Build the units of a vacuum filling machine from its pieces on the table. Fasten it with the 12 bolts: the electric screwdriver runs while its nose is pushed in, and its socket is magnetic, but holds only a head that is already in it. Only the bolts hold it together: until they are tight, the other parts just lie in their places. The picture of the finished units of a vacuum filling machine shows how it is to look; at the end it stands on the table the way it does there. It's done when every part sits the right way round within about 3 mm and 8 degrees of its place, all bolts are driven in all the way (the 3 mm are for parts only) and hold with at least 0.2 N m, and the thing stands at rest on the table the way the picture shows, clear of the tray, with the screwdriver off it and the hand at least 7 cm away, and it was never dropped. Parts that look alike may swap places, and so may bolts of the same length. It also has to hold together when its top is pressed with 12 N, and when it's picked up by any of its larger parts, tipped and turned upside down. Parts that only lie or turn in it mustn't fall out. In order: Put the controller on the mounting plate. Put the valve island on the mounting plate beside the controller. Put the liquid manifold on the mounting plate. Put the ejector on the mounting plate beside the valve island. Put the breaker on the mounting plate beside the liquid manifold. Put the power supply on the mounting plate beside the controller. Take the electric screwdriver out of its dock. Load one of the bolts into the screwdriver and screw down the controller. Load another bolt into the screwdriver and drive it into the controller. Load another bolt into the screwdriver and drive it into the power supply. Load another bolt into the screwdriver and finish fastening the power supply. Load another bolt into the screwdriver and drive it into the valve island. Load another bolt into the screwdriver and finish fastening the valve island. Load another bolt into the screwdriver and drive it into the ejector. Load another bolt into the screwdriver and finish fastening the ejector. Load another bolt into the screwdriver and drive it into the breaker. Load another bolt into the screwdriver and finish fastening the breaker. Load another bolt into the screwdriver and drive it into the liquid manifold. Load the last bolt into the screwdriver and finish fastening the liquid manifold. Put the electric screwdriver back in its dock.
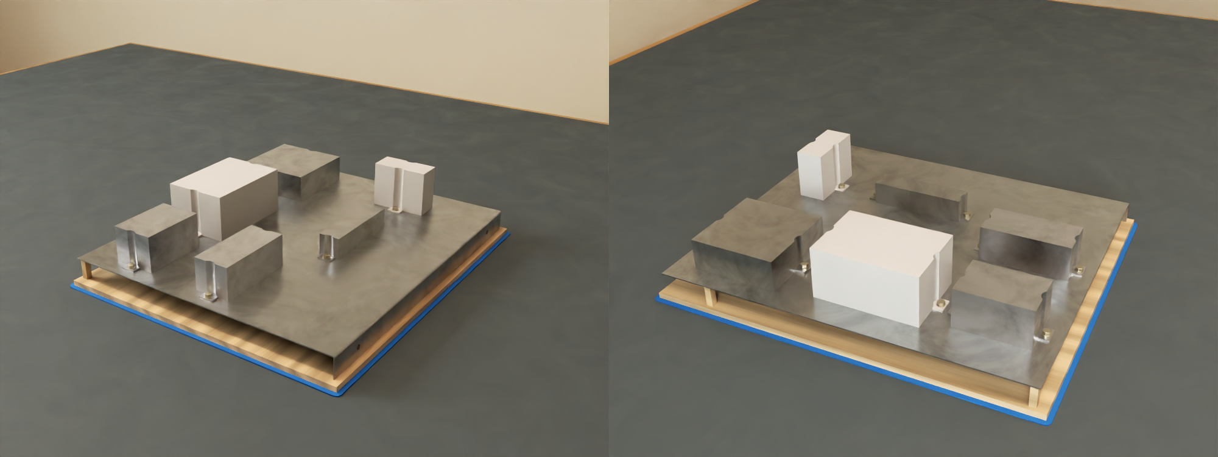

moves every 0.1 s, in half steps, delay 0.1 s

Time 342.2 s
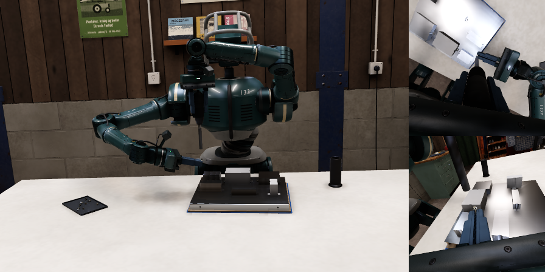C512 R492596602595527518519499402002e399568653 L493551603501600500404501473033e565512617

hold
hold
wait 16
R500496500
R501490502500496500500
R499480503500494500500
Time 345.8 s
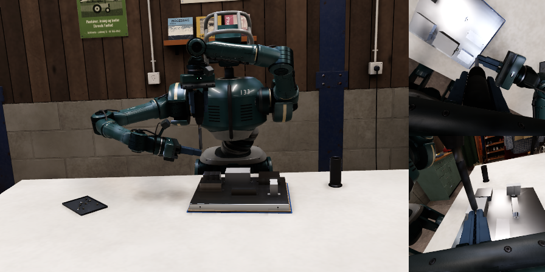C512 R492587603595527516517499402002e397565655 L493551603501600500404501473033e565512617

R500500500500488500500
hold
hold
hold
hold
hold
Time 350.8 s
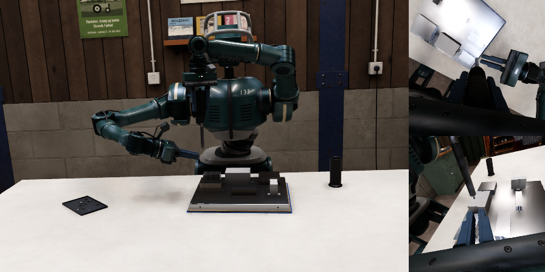C512 R487591602591533524524505403008e398565653 L496549603501600500403501474033e568511616

R405534479522518547497 L585526501502512499500
R399532480523522549500e491468515 L590528501500514500500e594516492
R395530482522524550500 L589528504500516500500
R395528485519526549500 L590528505502514499500
R395530485516530549500 L592532504502514499500e591526507
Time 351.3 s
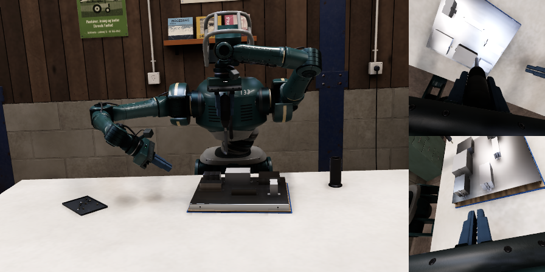C512 R465598598576562520502529404004e396557657 L516555603500600500401500485033e591515613

R396528484513532548500 L591532503502514499500
R393524484512532546495 L590530501500516500500
R394526481510534546500 L587528500500516500500
R395530478507536545500e499486503 L588528502501514497500e581530528
R398530479504538545500 L586528506501514497500
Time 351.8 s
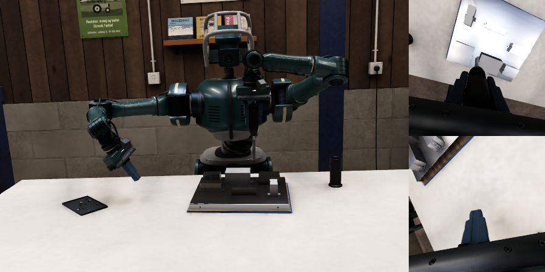C512 R437605594548587513462534414000e394554660 L540564604500600500400500499033e615524617

R400526479500538545500 L583528510500514500500
R402526483499538543500 L572530507500512500500
R404528486496536540500 L559532504500508500500
R423534486496528531500 L533534501502504499500
R449534489496518521500 L513532499e512512509
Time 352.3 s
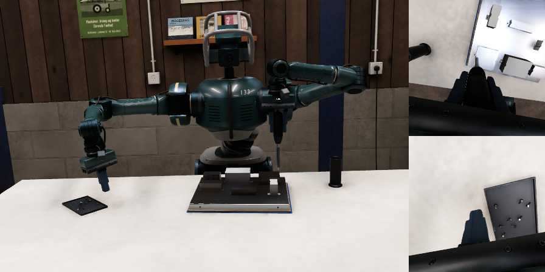C512 R408612589510599503422510438000e394552661 L562573606500600500401500512033e633533626

R476526491497508511500 L502522499
R492512495 L499510498
R502504499
hold
R500500500 L500498500
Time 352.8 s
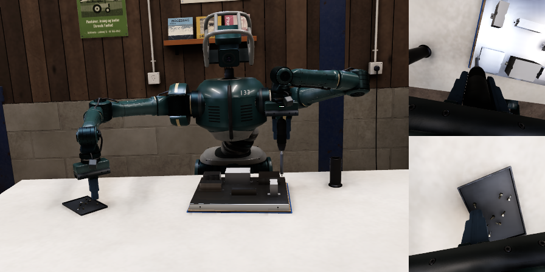C512 R401618587501600500417501445000e394554661 L564578605501600500401501512033e635535627

hold
hold
hold
hold
hold
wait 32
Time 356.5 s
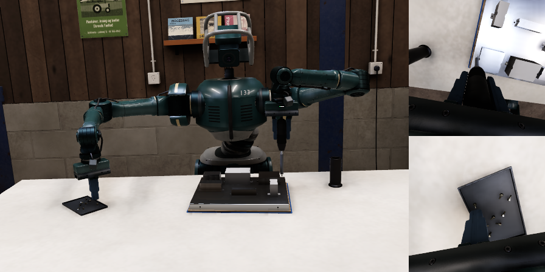C512 R401618587501600500417501444000e394554661 L564578605501600500401501512033e635535627

hold
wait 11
R503502498 L500500500
R507504496 L498502501
R509506492 L498506501
R510510489 L496510500
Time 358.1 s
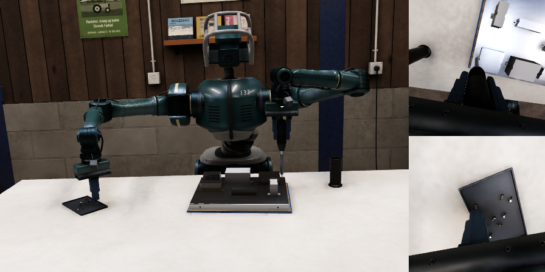C512 R401618586501600500417501444000e394554660 L564579605501600500401501512033e635535627

R508512490 L496512500
R504512495 L496510500
R502508499e501494494 L498508501
R500504500 L500508500
R500504500 L500508500
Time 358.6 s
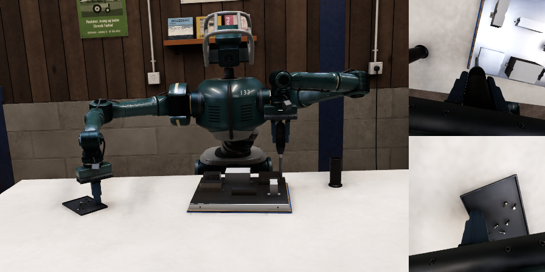C512 R403621585501600500417501444000e395554658 L563582605501600500401501512033e634536626

L500508500
R500504500 L498506501
R499504498 L497508499
R499504494 L499512498500502500500
R497504492 L499512498
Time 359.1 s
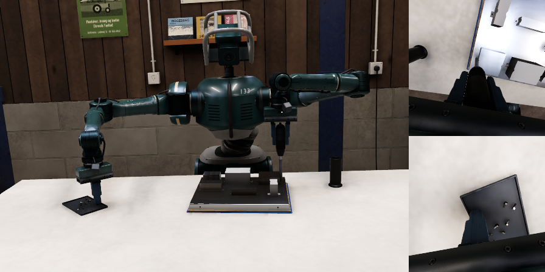C512 R403621584501600500417501444000e395553658 L563583606501600500401501512033e634536626

R496504490 L500508500
R496504490 L500508500
R497506492 L500510500
R499504494
R501500497
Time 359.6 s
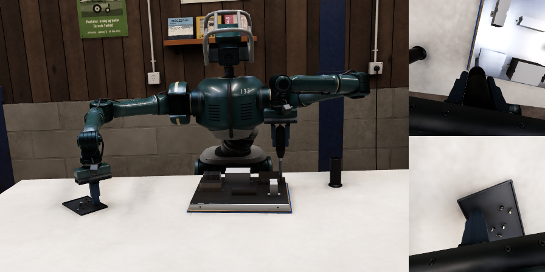C512 R402621582501600500417501444000e396554656 L563585605501600500401501513033e635537626

R502494499502500499514
R499486506500504500509
R496482512500508500500
R494488518500508500500
R495494515500508500500
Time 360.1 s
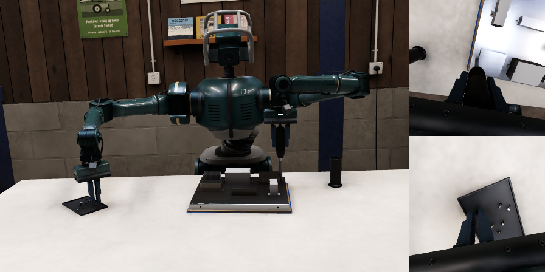C512 R402618583501600500415501447008e396553657 L563585605501600500401501513033e635537626

R498498508500506500500
hold
hold
hold
hold
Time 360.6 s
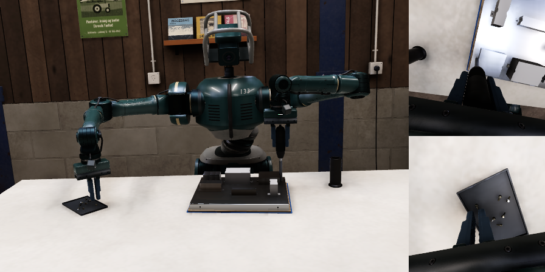C512 R401618585501600500413501450008e395553659 L563585605501600500401501513033e635537626

hold
hold
hold
hold
hold
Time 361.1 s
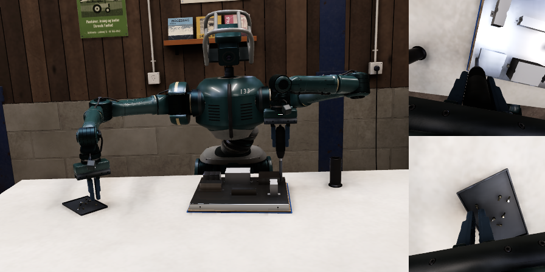C512 R401618585501600500413501450008e395553659 L563585605501600500401501513033e635537626

L500506500
hold
hold
hold
hold
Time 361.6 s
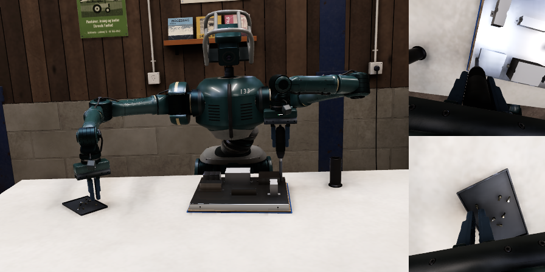C512 R401618585501600500413501450008e395553659 L563585605501600500401501513033e635537626

hold
hold
hold
hold
hold
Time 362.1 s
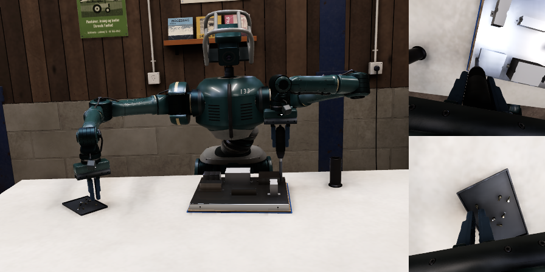C512 R401618585501600500413501450008e395553659 L563585605501600500401501513033e635537626

hold
hold
R500504500 L500506500
R498508501501498502500
R498514501 L502508499
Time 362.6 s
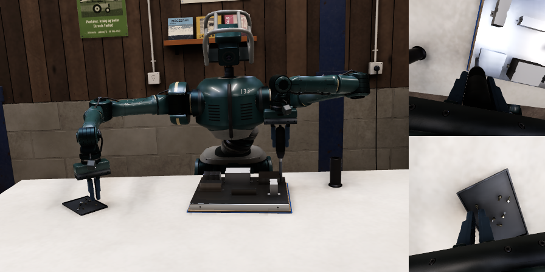C512 R401618585501600500413501450008e395553659 L563585605501600500401501513033e635537625

R499518498500496500500
R497518499
R497514499 L499508498
R498508501
R498504501 L500508500
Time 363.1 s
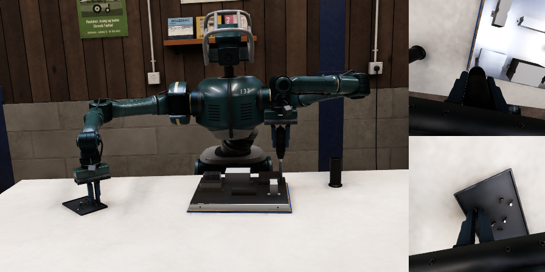C512 R401622585501600501414501448008e395554658 L563586605501600500401501512033e635538626

hold
R499502498
R500502500500500500492
hold
hold
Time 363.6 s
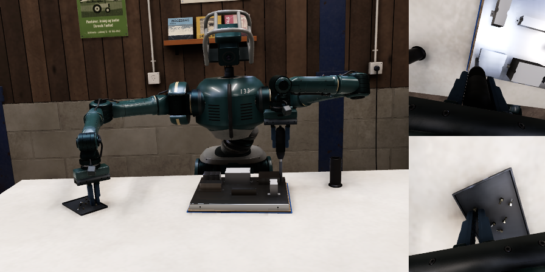C512 R400622585500600500414501448003e395554659 L563586605501600500401501513033e635538625

hold
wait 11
R500496500 L500504500
R500488500 L500500500
R499478498 L500492500
R501472497 L500484500
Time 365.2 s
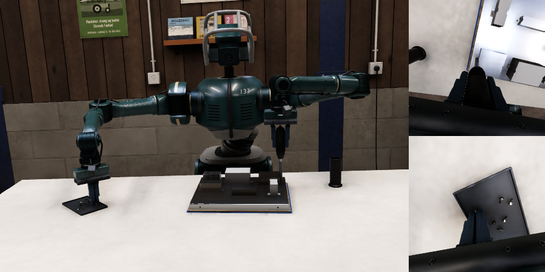C512 R400621586501600501414501448002e395554659 L563585605501600500401501513033e635537625

R502476499 L500474500
R501482502 L502464499
L503464498
R500498500 L503466498
L503474501
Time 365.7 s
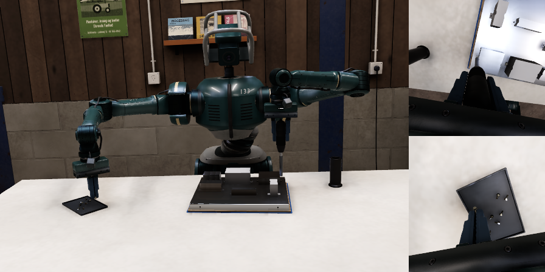C512 R401616586501600500414501448002e395553660 L563579605501600500401501513033e634535626

L502486499
L500494500
hold
hold
hold
hold
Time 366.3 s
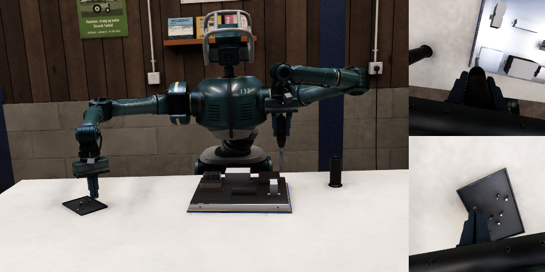C512 R401616586501600501414501448002e395553659 L564575605501600500401501513033e634534626

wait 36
R506498501501498497500 L500496500
R518496503502492492500 L493488500500498500500
R539492506502484485500 L480478498500492500500
R566488511502476473500 L457472499500484500500
R585482516501468464500 L433468499500478500500e442462470
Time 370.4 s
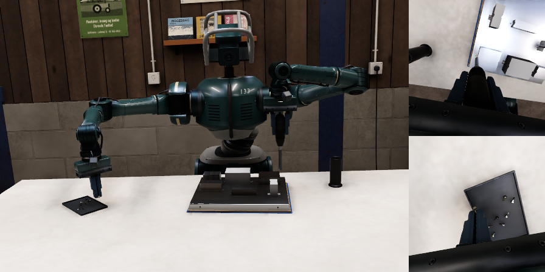C512 R405615586506600502418506443002e395553659 L562573605501600500401501510033e633533625

R591482519499464461500e499500503 L415466496498474501500
R593482518497464457500 L405464495498470501500
R595482517494464457500 L406466497500470500500
R595486517492464456500 L408468500500470500500
R598480517489466455500 L410466499498470501500
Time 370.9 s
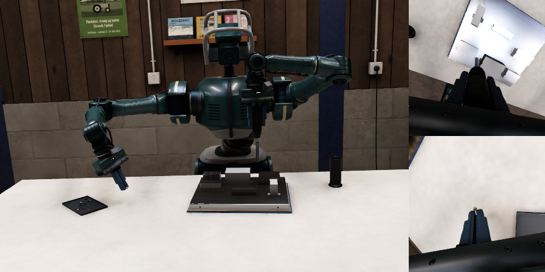C512 R428611590539592507446529421002e394554660 L540565604501600500401501486033e613521616

R600476518488468454500 L410464499498470501500e412468495
R600476521486470455500e501512497 L412464498500470500500
R597476520483470454500 L412462495500470500500
R596474518479474454500 L412462495498468501500
R598476517478476453500 L412468495499470503500
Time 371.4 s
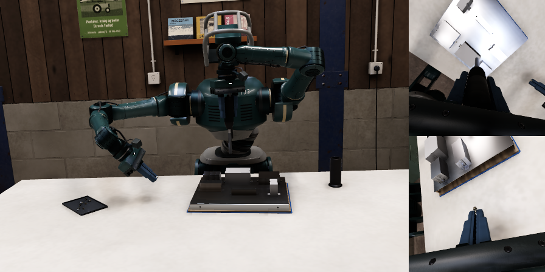C512 R452606595567573513482533407002e395558659 L519557604502600501408502462033e589513614

R599474519475478452500 L412468495499472503500
R597474520476482454500 L421474497500474500500
R595474521475484456500e509526485 L441492499500482500500
R587476519478488460500 L464506499498490501500e465500512
R571482515484492470500 L486510497
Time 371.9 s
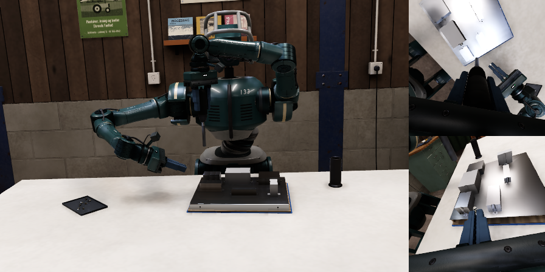C512 R478600600589542517512513402002e397565656 L496549603501600501421502439033e567510618

R550490512489496483500 L497506499
R528496507495498491500 L500504500500500500500
R514498503
R504500502
hold
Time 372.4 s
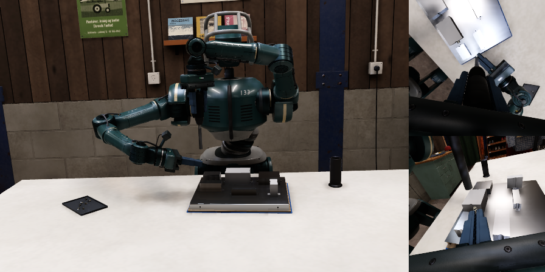C512 R492597603595526518519499402002e398569654 L493551603501600500423501437033e565510618

hold
hold
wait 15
R500496500500498500500
R499490498500496500500
R499480498500492500500
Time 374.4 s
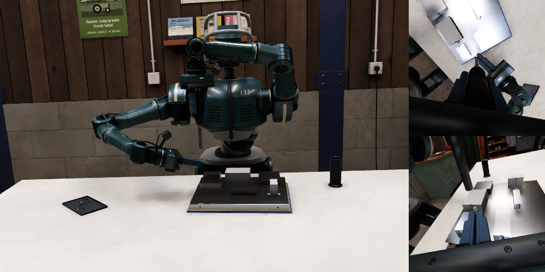C512 R492596603595526519520499402002e398569654 L493551603501600500423501437033e565510618

R497472499500488500500
R498468501500486500500
R500470500500488500500
R502478499
R500484500
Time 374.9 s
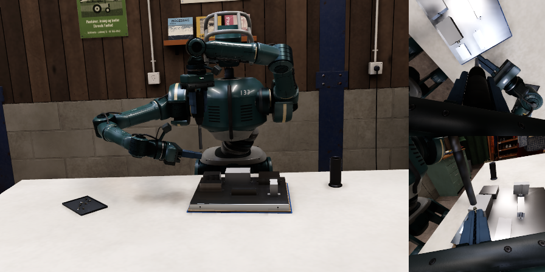C512 R492590602592527528529499404002e400567650 L493551603501600500423501437033e565510618

R500490500500502500500e496488505
R500494500500508500500
R501498502500512500500
R501500502500514500500
R501500502500512500500
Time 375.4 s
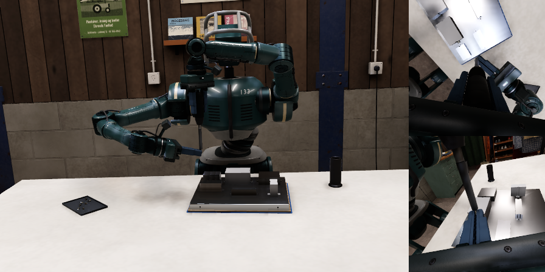C512 R492587603594527523524499403002e399565652 L493551603501600501423501437033e565510618

R500500500
R500500500500498500500 L500498500
R500500500500492500500
R500500500500488500500
R500500500500486500500
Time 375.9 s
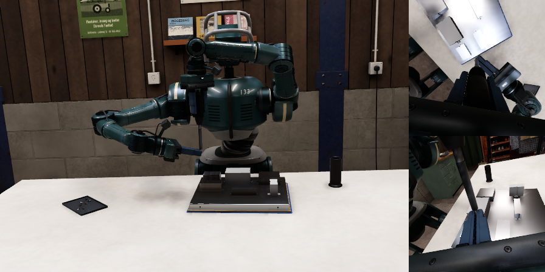C512 R492587603594526521522499403002e398565653 L493551603501600501423501437033e565510618

R500500500500490500500
R501498502500494500500
hold
hold
R500500500
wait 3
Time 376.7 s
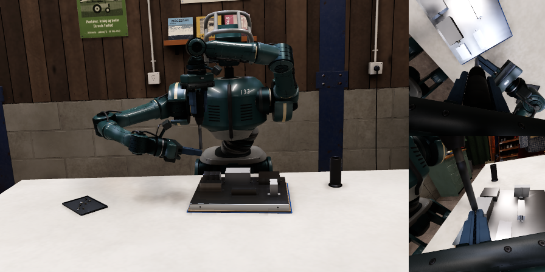C512 R492587603592526529530499405002e400566650 L493551603501600501423501437033e565510618

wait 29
R500500500498500501514
R500500500498500501507
hold
hold
hold
hold
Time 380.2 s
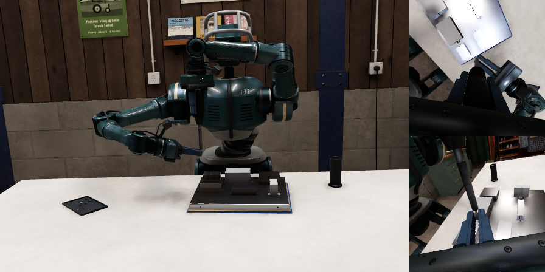C512 R492587603592527528530498405008e400565650 L493551603501600500423501437033e565510618

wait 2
R497504499503500501500 L501496502
R490512499505502504500 L500490504500502500500
R474520495508504514500 L499494510500512500500
R449528489517508527500 L499508517500530500500
R426530482526514538503 L500530523500546500500
R412530479530520545503 L498548532500558500500
